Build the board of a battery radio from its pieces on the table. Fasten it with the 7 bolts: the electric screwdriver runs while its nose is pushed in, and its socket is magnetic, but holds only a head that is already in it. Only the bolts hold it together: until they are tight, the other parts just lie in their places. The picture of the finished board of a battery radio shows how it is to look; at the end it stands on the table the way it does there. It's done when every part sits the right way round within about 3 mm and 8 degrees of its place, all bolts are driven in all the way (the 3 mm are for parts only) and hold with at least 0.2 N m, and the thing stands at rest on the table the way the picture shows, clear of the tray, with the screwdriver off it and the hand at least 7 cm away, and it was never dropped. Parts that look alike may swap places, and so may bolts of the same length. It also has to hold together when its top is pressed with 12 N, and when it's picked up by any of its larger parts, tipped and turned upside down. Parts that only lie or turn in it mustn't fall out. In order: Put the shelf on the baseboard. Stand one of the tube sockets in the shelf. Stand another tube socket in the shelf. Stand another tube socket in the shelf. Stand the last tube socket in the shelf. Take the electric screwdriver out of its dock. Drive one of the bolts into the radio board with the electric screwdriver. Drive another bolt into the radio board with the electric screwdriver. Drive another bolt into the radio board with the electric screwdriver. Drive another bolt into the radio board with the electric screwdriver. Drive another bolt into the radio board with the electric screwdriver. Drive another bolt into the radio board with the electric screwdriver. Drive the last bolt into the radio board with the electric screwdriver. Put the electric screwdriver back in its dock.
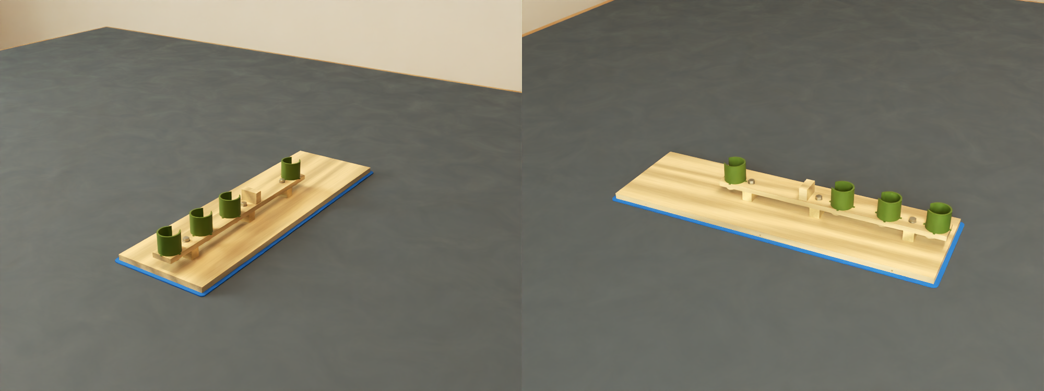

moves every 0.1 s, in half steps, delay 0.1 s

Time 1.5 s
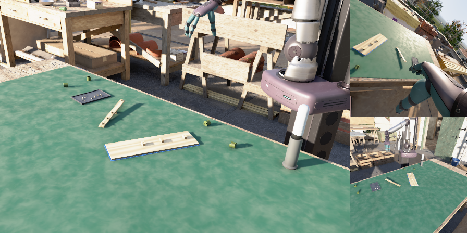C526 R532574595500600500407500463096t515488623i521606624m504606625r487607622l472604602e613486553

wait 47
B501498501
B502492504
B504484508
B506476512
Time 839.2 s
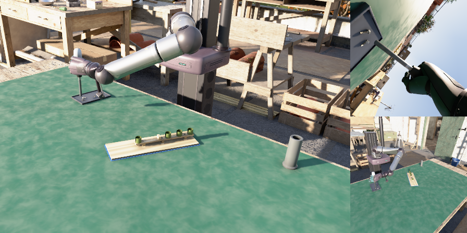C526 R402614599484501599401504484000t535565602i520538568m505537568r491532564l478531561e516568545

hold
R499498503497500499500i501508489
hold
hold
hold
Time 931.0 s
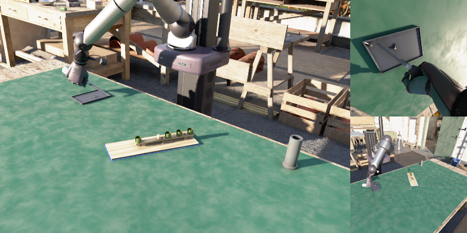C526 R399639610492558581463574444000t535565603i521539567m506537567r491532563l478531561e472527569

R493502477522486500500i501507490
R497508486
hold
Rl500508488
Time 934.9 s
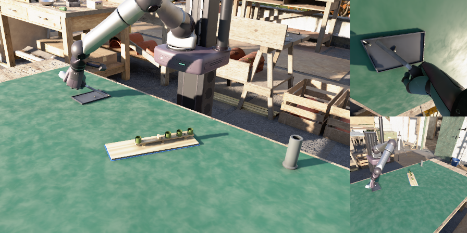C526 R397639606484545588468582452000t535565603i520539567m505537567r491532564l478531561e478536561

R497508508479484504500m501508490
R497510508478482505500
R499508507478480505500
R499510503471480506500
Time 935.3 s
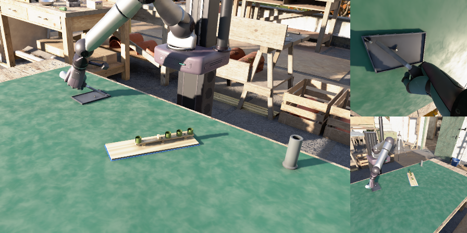C526 R396641606476553582471576442000t535565602i520539567m506537567r491532564l478531561e474529567

R501508497467480506500
R502504495471486506500m500508490
R505500497i502507489
R507500501492498502500m499508490
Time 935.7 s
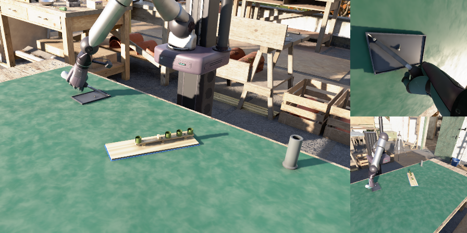C526 R396643606467563570476566429000t535565602i520539567m506537567r491532564l478531561e466519581

R510500506498504501500
R510498511512512498500
R509496513525518496500i501507490
R508494512537522494500
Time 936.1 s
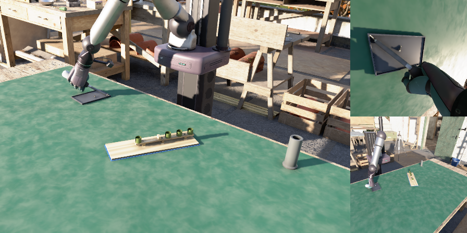C526 R397643606468564569475565428000t535565603i521539567m505537567r491532563l478531561e466517583

R507492510545522495500
R507488510547522496500
R506484508548522498500
R508482507548522502500i500508490e560628415
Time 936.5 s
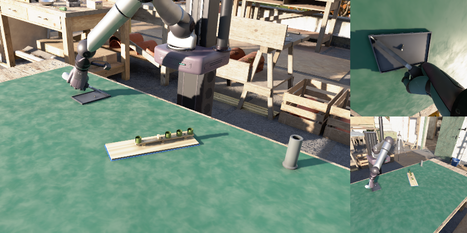C526 R398642609479550584472579446000t535565603i521539567m505537567r491532563l478531561e475532565

R508480507549522504500
R508478507549522504500
R507478505549522504500
R509478504548522502500
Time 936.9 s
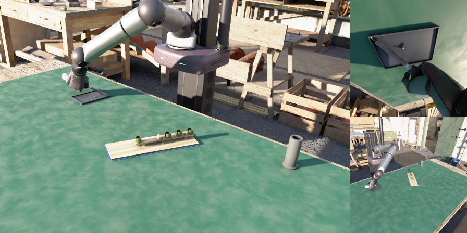C526 R400639610490527596467590471000t535565603i520539567m505537567r491532564l478531561e482549554

R509478504547522503500
R510478502547522503500
R509478500547522503500
R511480499548522502500
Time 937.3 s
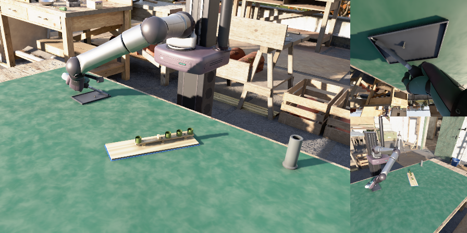C526 R402635611501502600465594498000t535565603i520539567m505537567r491532564l478531561e484564550

R511480499548522502500
R510482497548522502500
R509480495547522503500
R510482493547522503500
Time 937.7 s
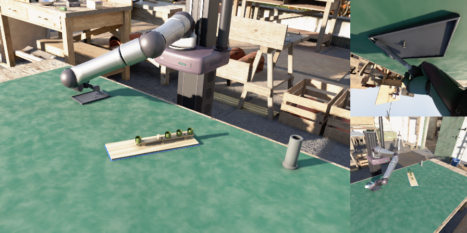C526 R404631610513477597466590526000t535565602i520539567m505537567r491532564l478531561e482577551

R510482493547522503500i501507489
R511482490548522502500e465580529
R510482488546520501500
R507486492534514500500
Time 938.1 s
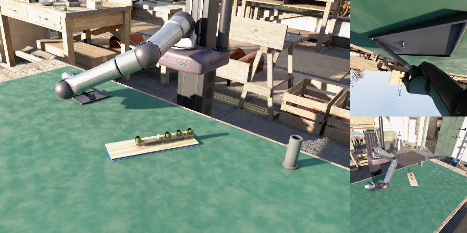C526 R406627609523454586470581551000t535565603i520539567m505537567r491532564l478531561e477588554

R505488497
hold
R503492501
Rm501509490
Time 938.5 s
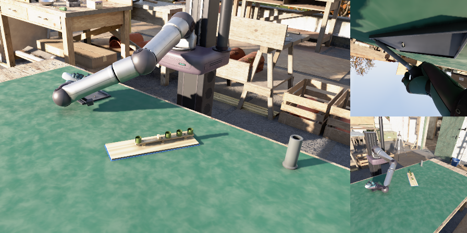C526 R407625607529443577474572564000t535565603i520539567m505537567r491532564l478531561e474594557

R501492502
hold
R497492504498500501500i502507490
R493490504494498501500
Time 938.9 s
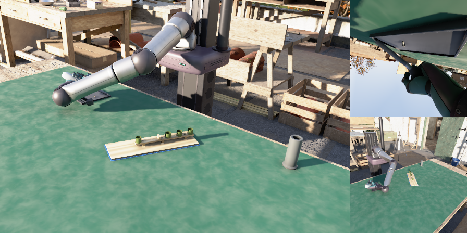C526 R407624607529442576474572564000t535565603i520539567m506537567r491532564l478531561e475594557

R489488506488494499500m500509490
R488484508478488500500
R491484509470486499500i501507490
R495486507473488500500m499509490
